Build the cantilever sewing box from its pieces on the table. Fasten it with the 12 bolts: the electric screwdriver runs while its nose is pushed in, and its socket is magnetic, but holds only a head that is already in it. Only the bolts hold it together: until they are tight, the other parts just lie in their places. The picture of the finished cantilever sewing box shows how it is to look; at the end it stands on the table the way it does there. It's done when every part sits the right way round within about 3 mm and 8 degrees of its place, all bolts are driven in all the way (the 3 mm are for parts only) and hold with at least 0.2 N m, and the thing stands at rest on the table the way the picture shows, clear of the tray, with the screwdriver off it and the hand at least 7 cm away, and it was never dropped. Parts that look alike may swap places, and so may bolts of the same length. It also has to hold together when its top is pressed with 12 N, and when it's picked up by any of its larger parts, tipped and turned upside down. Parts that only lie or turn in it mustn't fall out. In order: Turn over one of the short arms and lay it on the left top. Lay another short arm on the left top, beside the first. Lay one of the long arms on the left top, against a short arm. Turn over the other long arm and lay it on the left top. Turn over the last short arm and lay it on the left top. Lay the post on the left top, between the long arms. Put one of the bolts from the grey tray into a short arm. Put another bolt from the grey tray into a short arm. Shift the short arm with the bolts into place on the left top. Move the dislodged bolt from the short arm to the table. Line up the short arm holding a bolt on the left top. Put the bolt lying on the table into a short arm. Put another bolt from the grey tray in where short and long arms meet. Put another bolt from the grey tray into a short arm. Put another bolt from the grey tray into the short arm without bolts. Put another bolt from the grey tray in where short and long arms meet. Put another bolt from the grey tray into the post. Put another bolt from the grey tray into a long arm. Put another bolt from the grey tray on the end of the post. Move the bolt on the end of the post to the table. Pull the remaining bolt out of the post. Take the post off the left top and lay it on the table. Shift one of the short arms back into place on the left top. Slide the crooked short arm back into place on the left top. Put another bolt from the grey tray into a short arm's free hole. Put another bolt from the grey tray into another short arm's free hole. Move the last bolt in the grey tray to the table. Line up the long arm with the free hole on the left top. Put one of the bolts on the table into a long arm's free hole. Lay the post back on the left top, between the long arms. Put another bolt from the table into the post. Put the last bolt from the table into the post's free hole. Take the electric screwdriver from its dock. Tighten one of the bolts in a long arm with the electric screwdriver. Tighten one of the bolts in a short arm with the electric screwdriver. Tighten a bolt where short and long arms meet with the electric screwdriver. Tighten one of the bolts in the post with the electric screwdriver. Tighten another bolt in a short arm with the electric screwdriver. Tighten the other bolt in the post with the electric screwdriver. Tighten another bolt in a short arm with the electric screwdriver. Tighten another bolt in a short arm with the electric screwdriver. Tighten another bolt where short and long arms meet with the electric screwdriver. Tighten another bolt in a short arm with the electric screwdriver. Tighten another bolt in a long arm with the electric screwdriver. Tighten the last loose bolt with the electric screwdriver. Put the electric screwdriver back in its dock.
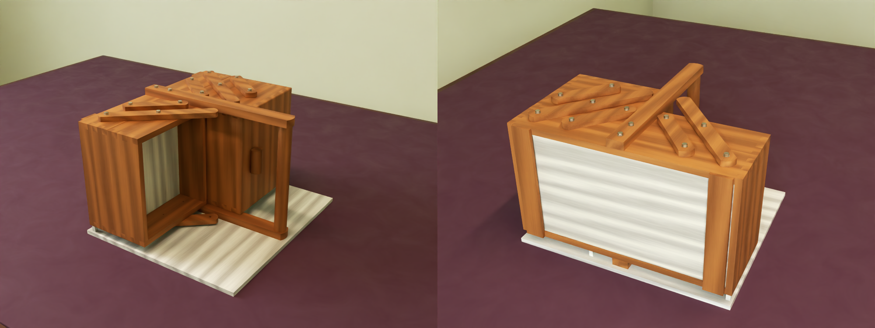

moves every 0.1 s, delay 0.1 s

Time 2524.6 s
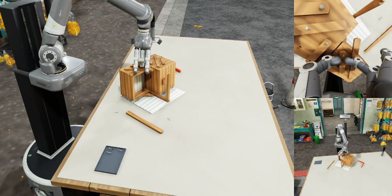C533 R496666585497599486495485401010t500482658i530613666m500515660r470613666e408557593

hold
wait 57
Rm500497499
R499500500
R499501500
hold
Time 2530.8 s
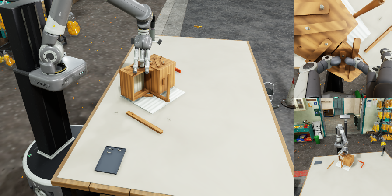C533 R496666585497599486495485401010t500482658i530613666m500515660r470613666e408557593

hold
hold
hold
hold
hold
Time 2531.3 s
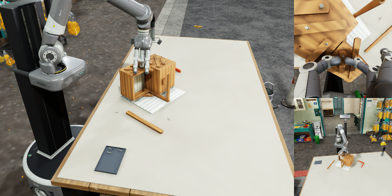C533 R495667585497599486495485401010t500482658i530613666m500515660r470613666e408557593

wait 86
R500499499
hold
hold
hold
hold
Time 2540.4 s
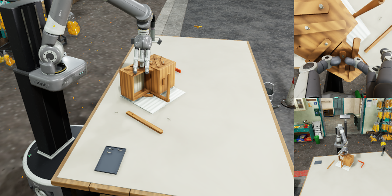C533 R496666585497599486495485401010t500482658i530613666m500515660r470613666e407557593

hold
hold
hold
hold
hold
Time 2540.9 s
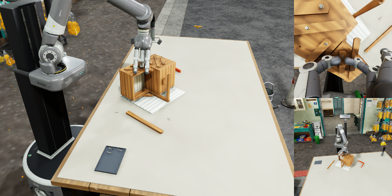C533 R496666585497599486495485401010t500482658i530613666m500515660r470613666e407557593

hold
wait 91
R499500500
R499501500
hold
hold
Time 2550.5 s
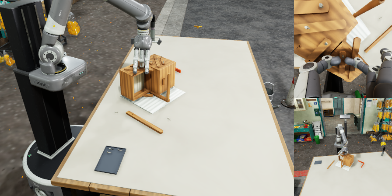C533 R495667585497599486495485401010t500482658i530613666m500515660r470613666e407557593

R500502500
R500503500
hold
hold
hold
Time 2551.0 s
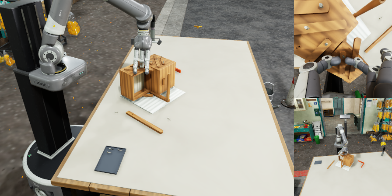C533 R495667585497599486495485401010t500482658i530613666m500515660r470613666e408557593

hold
hold
hold
hold
hold
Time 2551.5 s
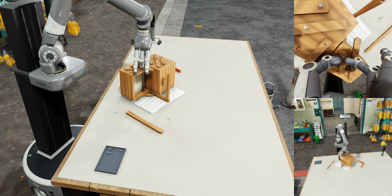C533 R495667585497599486495485401010t500482658i530613666m500515660r470613666e408557593

hold
hold
hold
hold
hold
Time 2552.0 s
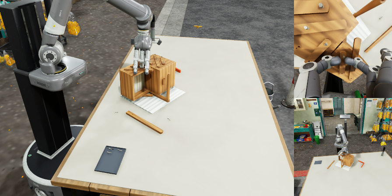C533 R495667585497599486495485401010t500482658i530613666m500515660r470613666e408557593

hold
hold
hold
hold
hold
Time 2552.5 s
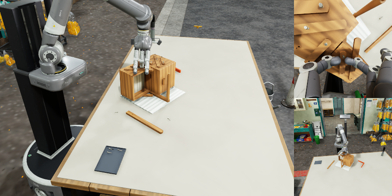C533 R495667585497599486495485401010t500482658i530613666m500515660r470613666e408557593

hold
hold
hold
hold
hold
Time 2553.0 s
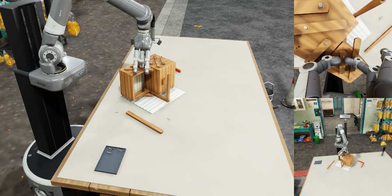C533 R495667585497599486495485401010t500482658i530613666m500515660r470613666e408557593

hold
hold
hold
hold
hold
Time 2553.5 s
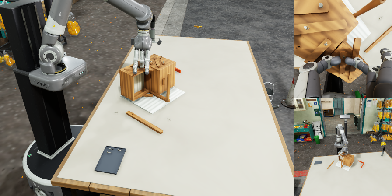C533 R495667585497599486495485401010t500482658i530613666m500515660r470613666e408557593

hold
hold
hold
hold
hold
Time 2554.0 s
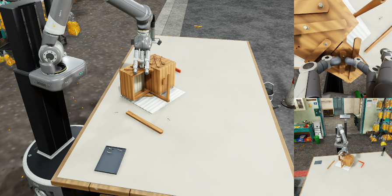C533 R495667585497599486495485401010t500482658i530613666m500515660r470613666e408557593

hold
Rt500502499
hold
hold
hold
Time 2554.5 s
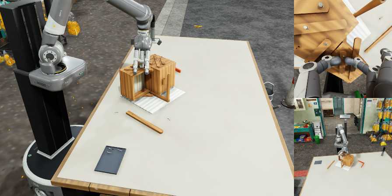C533 R495667585497599486495485401010t500482658i530613666m500515660r470613666e408557593

hold
hold
hold
hold
hold
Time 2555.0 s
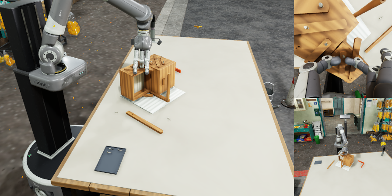C533 R495667585497599486495485401010t500482658i530613666m500515660r470613666e408557593

hold
hold
hold
hold
hold
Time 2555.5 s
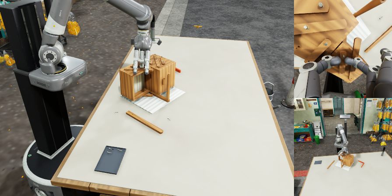C533 R495667585497599486495485401010t500482658i530613666m500515660r470613666e408557593

hold
hold
hold
hold
hold
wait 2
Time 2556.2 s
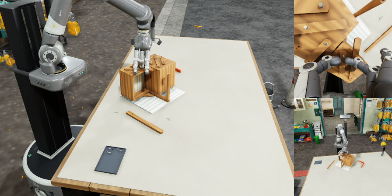C533 R495667585497599486495485401010t500482658i530613666m500515660r470613666e408557593

hold
hold
hold
hold
hold
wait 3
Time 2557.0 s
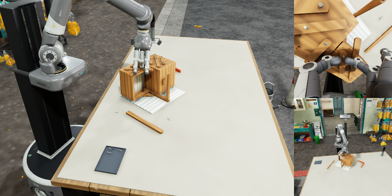C533 R495667585497599486495485401010t500482658i530613666m500515660r470613666e408557593

hold
hold
hold
hold
hold
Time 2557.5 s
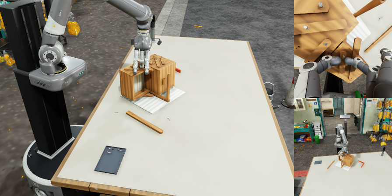C533 R495667585497599486495485401010t500482658i530613666m500515661r470613666e408557593

hold
hold
hold
hold
hold
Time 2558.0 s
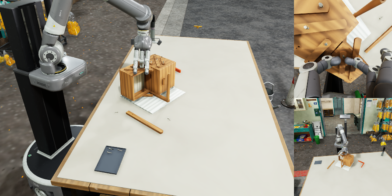C533 R495667585497599486495485401010t500482658i530613666m500515661r470613666e408557593

hold
hold
hold
hold
hold
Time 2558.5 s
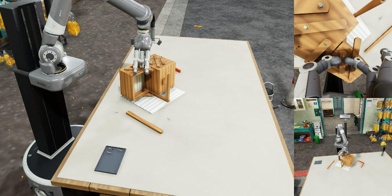C533 R495667585497599486495485401010t500482658i530613666m500515661r470613666e408557593

hold
hold
hold
hold
hold
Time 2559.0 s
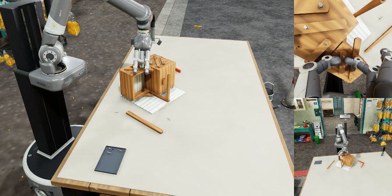C533 R495667585497599486495485401010t500482658i530613666m500515661r470613666e408557593

hold
hold
hold
hold
hold
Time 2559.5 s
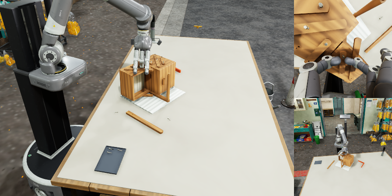C533 R495667585497599486495485401010t500482658i530613666m500515661r470613666e408557593

hold
hold
hold
hold
hold
